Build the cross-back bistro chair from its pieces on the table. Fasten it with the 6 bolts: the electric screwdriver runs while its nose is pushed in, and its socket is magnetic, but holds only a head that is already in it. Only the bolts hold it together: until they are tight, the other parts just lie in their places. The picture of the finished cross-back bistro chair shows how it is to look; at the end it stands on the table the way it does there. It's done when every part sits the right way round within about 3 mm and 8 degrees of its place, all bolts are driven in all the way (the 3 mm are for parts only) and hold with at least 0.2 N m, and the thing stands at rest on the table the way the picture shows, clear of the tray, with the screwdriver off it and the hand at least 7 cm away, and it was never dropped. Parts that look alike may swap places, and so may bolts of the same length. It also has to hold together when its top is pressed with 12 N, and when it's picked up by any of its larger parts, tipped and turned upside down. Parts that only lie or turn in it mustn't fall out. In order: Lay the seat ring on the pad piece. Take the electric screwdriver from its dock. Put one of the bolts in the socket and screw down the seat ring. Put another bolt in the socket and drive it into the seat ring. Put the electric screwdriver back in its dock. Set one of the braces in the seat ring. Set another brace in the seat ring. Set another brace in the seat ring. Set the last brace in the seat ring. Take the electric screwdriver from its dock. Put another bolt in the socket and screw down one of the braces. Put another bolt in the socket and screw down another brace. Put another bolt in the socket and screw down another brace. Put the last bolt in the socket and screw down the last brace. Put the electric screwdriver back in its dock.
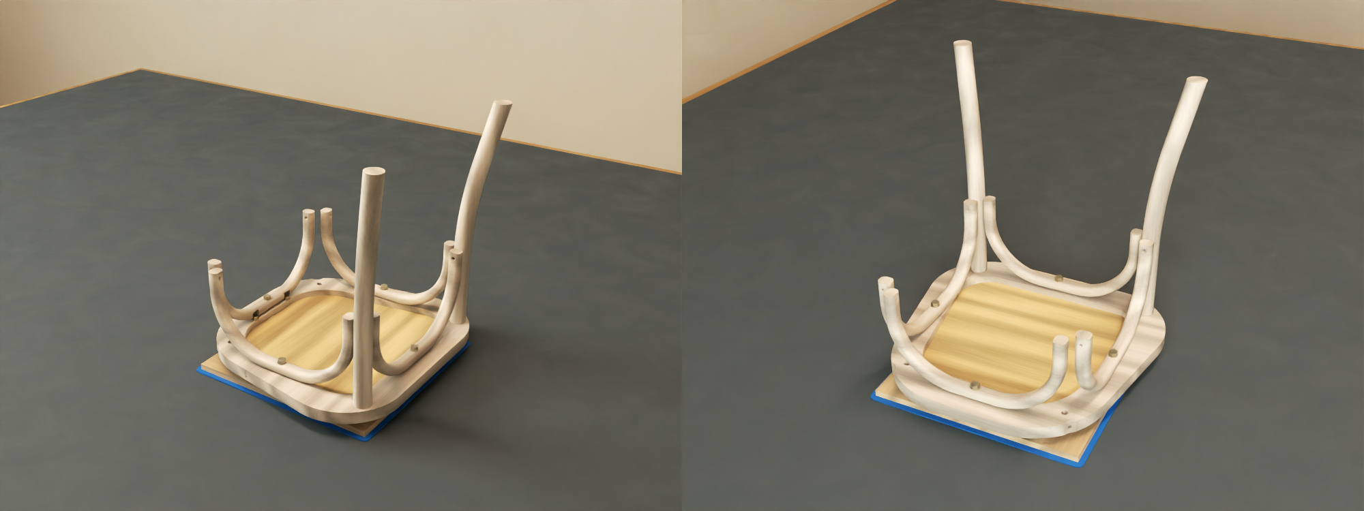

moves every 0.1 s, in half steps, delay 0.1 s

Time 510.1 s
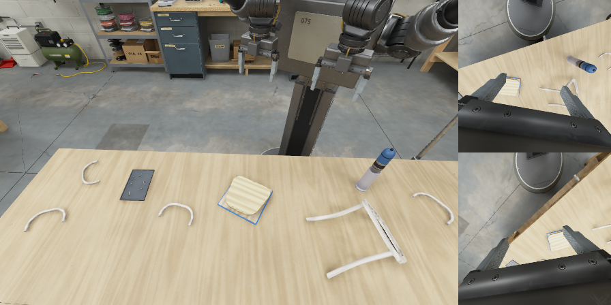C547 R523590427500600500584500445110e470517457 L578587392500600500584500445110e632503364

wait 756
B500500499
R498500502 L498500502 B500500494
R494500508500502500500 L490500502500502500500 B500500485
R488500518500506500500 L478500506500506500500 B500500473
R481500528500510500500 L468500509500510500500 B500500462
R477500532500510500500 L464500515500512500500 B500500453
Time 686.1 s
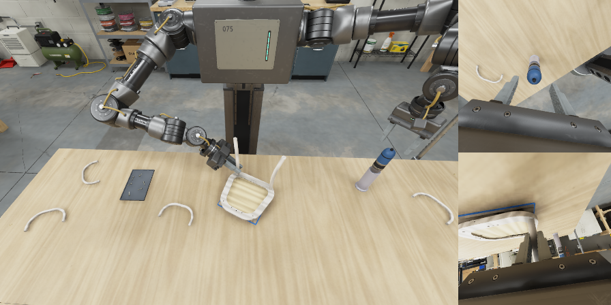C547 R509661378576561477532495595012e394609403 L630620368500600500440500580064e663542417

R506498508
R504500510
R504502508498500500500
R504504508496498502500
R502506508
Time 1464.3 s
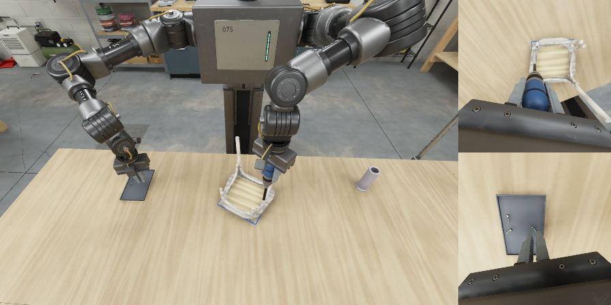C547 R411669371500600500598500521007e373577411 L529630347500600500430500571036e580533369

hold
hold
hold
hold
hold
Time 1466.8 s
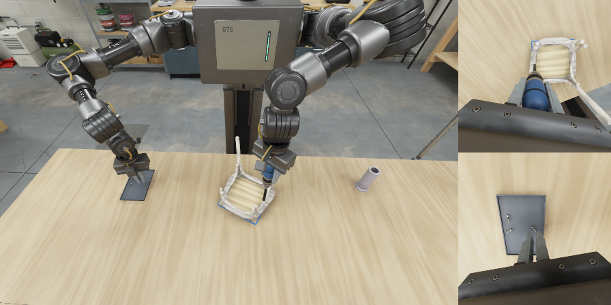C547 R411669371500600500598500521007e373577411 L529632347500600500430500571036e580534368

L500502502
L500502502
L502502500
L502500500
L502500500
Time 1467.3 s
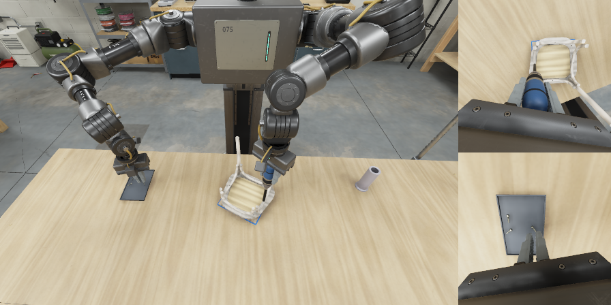C547 R411669371500600500598500521007e373577411 L529633347500600500430500571036e580534368

hold
hold
hold
hold
hold
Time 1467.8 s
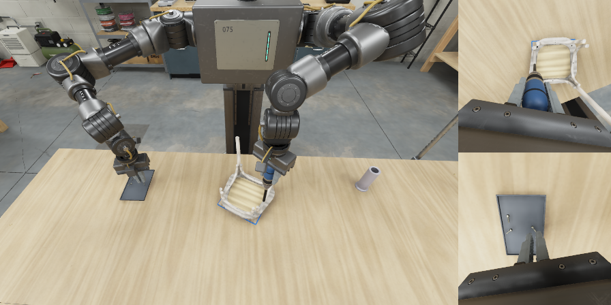C547 R411669371500600500598500521007e373577411 L530633347500600500430500571036e580534368

hold
hold
hold
hold
hold
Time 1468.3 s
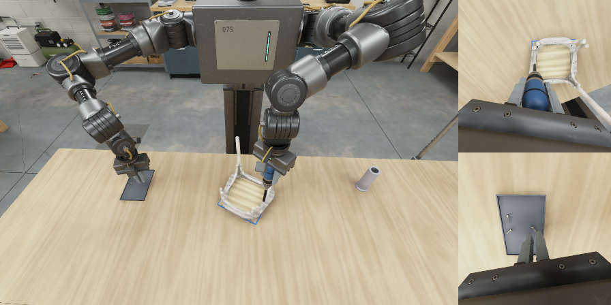C547 R411669371500600500598500521007e373577411 L530633347500600500430500571036e580534368

hold
hold
hold
hold
hold
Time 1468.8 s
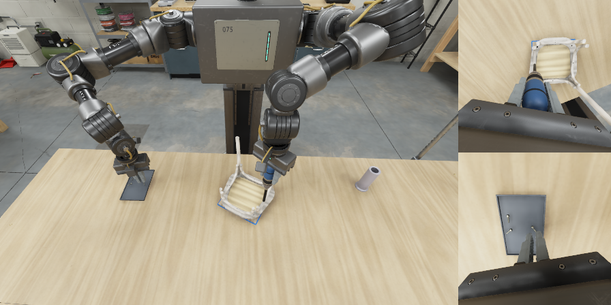C547 R411669371500600500598500521007e373577411 L530633347500600500430500571036e581534368

hold
hold
hold
hold
hold
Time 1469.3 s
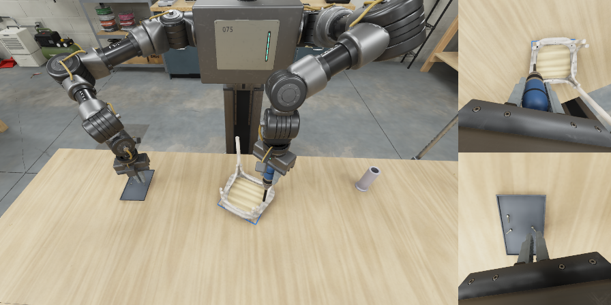C547 R411669371500600500598500521007e373577411 L530633347500600500430500571036e581534368

hold
hold
hold
hold
hold
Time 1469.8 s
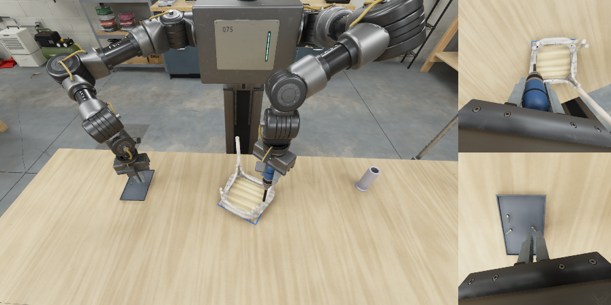C547 R411669371500600500598500521007e373577411 L530633347500600500430500571036e581534368

hold
hold
hold
hold
hold
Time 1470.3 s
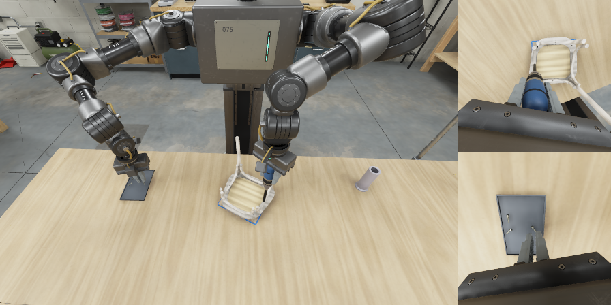C547 R411669371500600500598500521007e373577411 L530633347500600500430500571036e580534368

hold
hold
hold
hold
hold
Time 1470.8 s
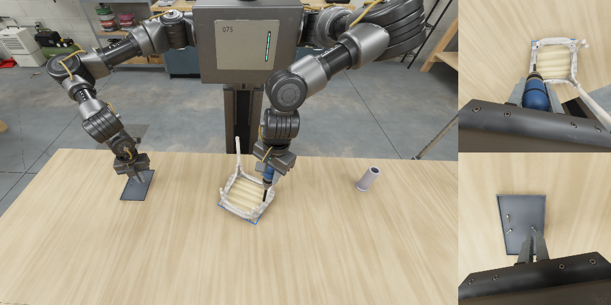C547 R411669371500600500598500521007e373577411 L530633347500600500430500571036e580534368

hold
hold
hold
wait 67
R500502500
R500510502 L500500500
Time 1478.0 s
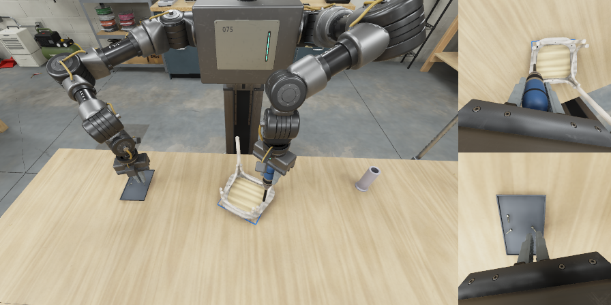C547 R411669371500600500598500521007e373578411 L530633347500600500430500571036e580534368

R500518502 L500502500
R500528500 L500506502
R500530498 L500508502
R502524498 L500510500
R502516498 L500510500502500500500
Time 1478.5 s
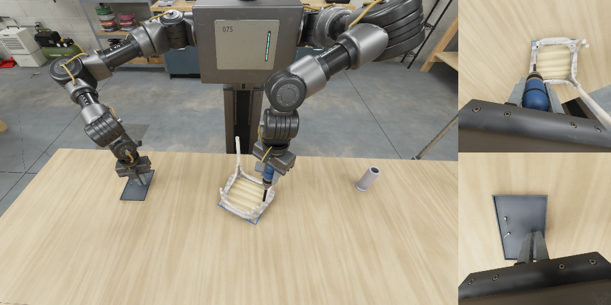C547 R411675371500600500598500521007e374581411 L529633347500600500430501571036e580535368

R502508498 L500510500
L500510500
L502510500
R500506498500500500493
hold
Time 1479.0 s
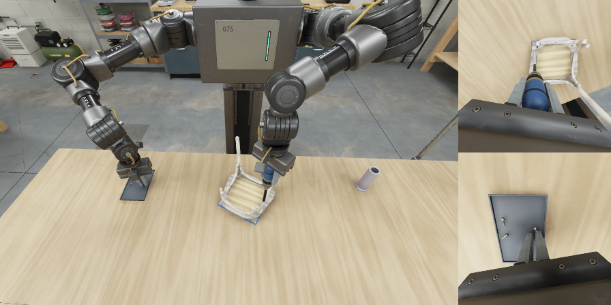C547 R411675371500600500598500521007e374581410 L530634347500600500430500571036e580535368

L500508500
hold
hold
hold
hold
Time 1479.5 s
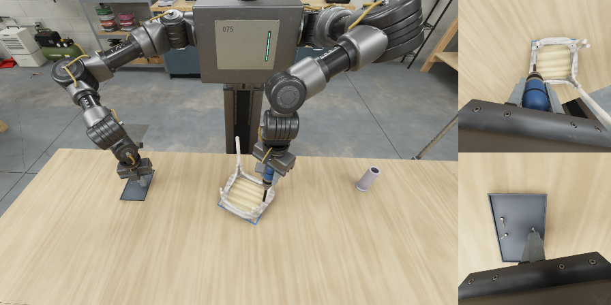C547 R411675371500600500598500521000e374581410 L530634347500600500430500571036e580535368

hold
R498504500 L500508500
R498494500
R498480498 L500508498
R498468498
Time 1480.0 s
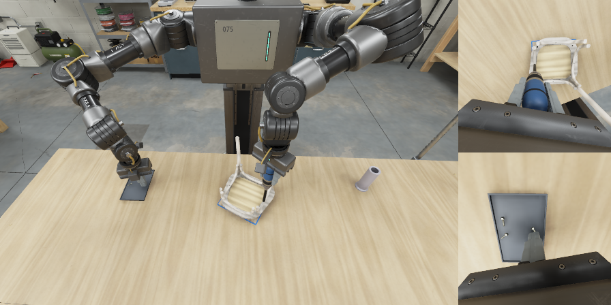C547 R411675371500600500598500521000e374580411 L529634347500600500430500571036e580536368

R500468500
R500480500 L502508500
R500490500
hold
L502508500
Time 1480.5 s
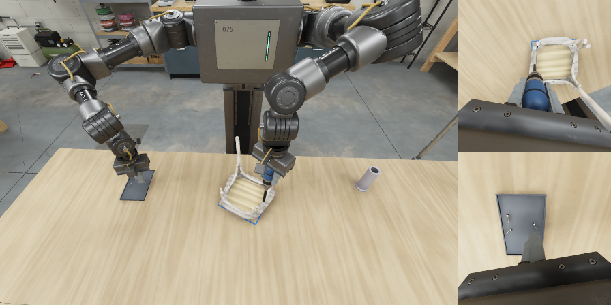C547 R411669371500600500598500521000e373578411 L529634347500600500430500571036e580536368

L502508502
hold
L500508502
hold
L500510500
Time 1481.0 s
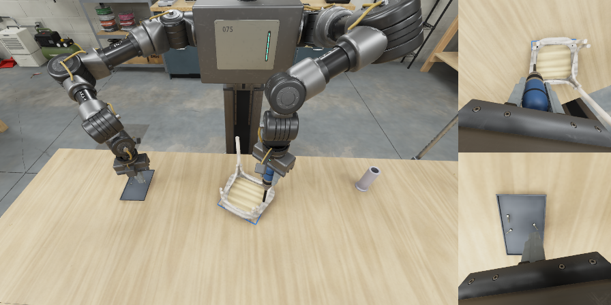C547 R411669371500600500598500521000e373578411 L529634347500600500430500571036e580536368

hold
hold
hold
hold
L502508502
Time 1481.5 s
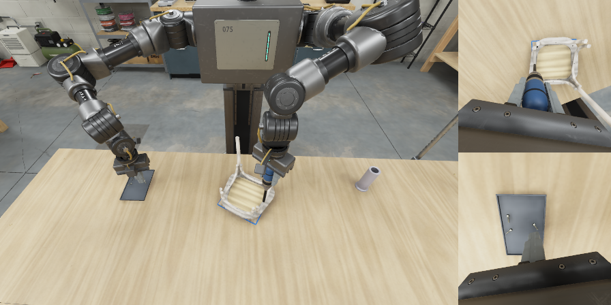C547 R411669371500600500598500521000e373578411 L529635347500600500430500571036e580536368

L502510502
hold
hold
L502508500
hold
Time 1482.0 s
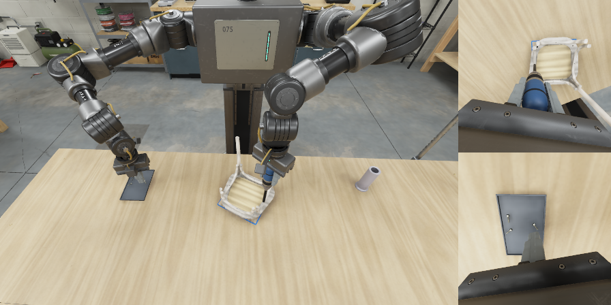C547 R411669371500600500598500521000e373578411 L529635347500600500430500571036e580536368

L500508500
L500510500
hold
hold
L500508500
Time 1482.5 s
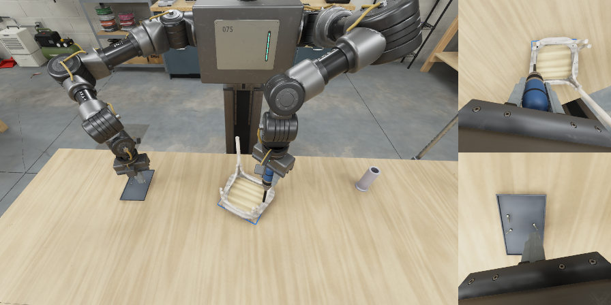C547 R411669371500600500598500521000e373578411 L529635347500600500430500571036e580536368

hold
hold
hold
L502510502
hold
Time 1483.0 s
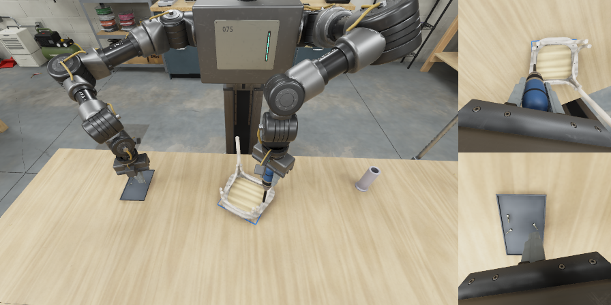C547 R411669371500600500598500521000e373578411 L529635347501600500430500571036e580536368

hold
hold
hold
hold
hold
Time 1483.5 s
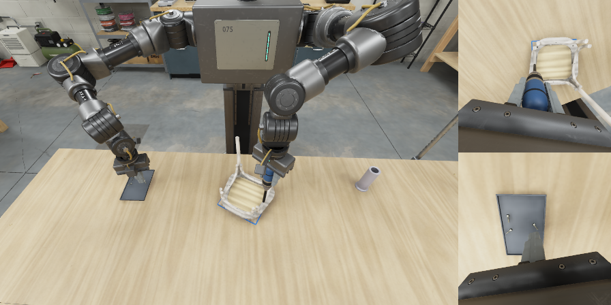C547 R411669371500600500598500521000e373578411 L529635347500600500430500571036e580536368

hold
hold
hold
hold
hold
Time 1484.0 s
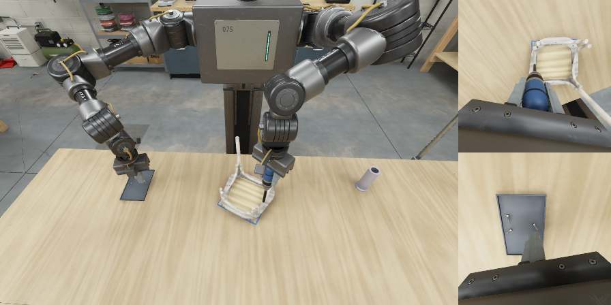C547 R411670371500600500598500521000e373578411 L529635347500600500430500571036e580536368

hold
hold
hold
hold
L502484502
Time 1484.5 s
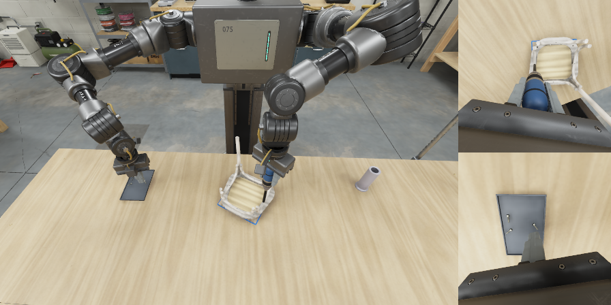C547 R411669371500600500598500521000e373578411 L529635347500600500430500571036e580536368

L506446502
L506436502
L502452502
hold
hold
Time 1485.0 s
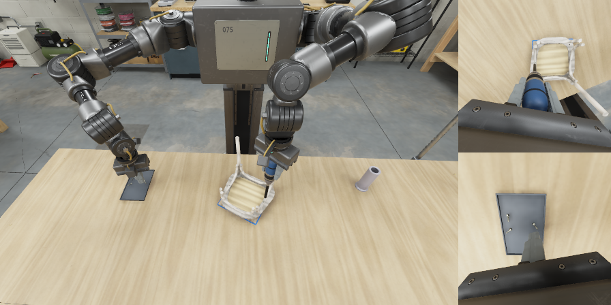C547 R411669371500600500598500521000e373578411 L530626348500600500430500571036e582530370

hold
hold
hold
hold
hold
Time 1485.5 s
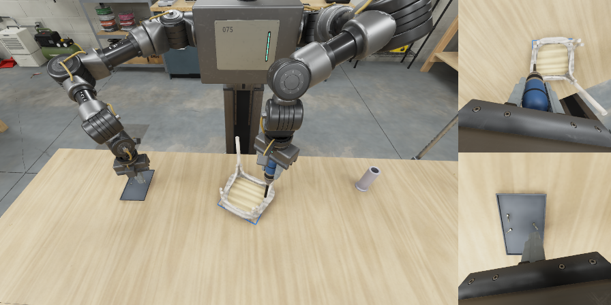C547 R411670371500600500598500521000e373578411 L530626348500600500430500571036e582530370

hold
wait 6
R500500500
hold
hold
hold
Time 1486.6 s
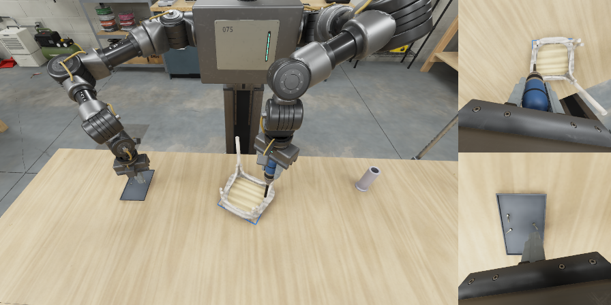C547 R411670370500600500598500521000e373578411 L530626347500600500430500571036e582530370

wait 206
R494500504500502500514
R474498515500508500510e484490522
R449496527500516500500
R433496533498520498500
R435498533498518498500 L500496502
R460498521500512500500
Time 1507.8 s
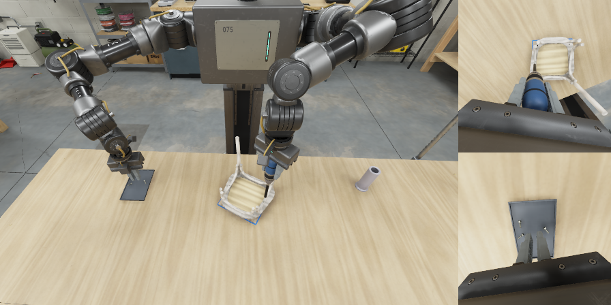C547 R401669375500600500599500511010e367576421 L530626347500600500430500571036e582530370

hold
hold
R500500498
hold
hold
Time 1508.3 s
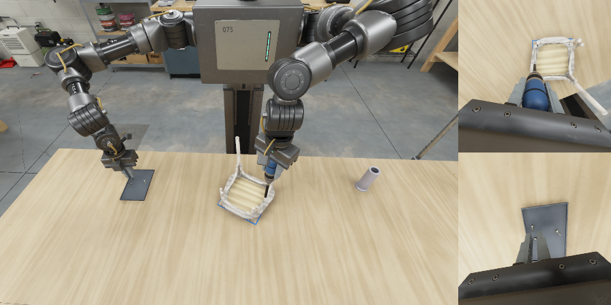C547 R398669377500600500600500507010e366576422 L530626347500600500430500571036e582530370

hold
hold
hold
hold
hold
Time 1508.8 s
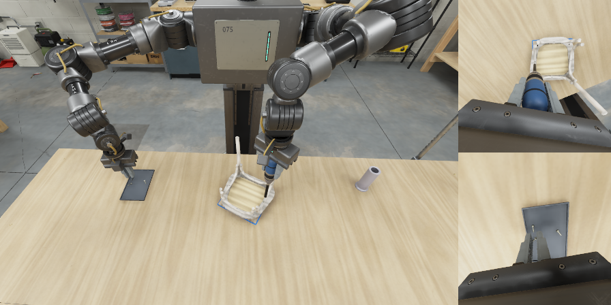C547 R398669377500600500600500507010e366576422 L530626347500600500430500571036e582530370

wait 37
R500502502
R500508500
R502516500
R502524498
R502526500
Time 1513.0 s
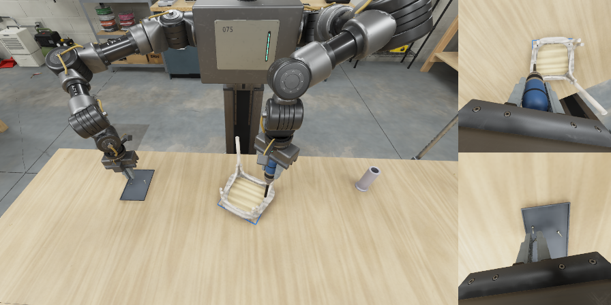C547 R398672377500600500600500507010e367577422 L530626348500600500430500571036e582530370

R500522498
R500514500
R500508500
R500506500
R500506500
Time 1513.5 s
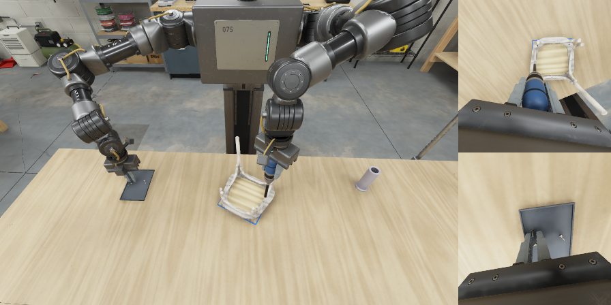C547 R398676376500600500600500507010e367579421 L530626348500600500430500571036e582530370

hold
hold
hold
R500500500500500500490
hold
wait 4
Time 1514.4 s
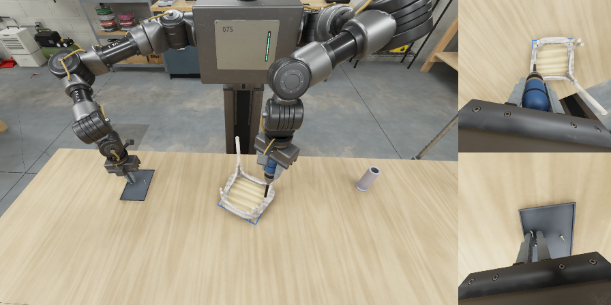C547 R398676376500600500600500507006e367579421 L530626348500600500430500571036e582530370

R500500502
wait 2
R500498500
R500492500
R500476502
R498466504
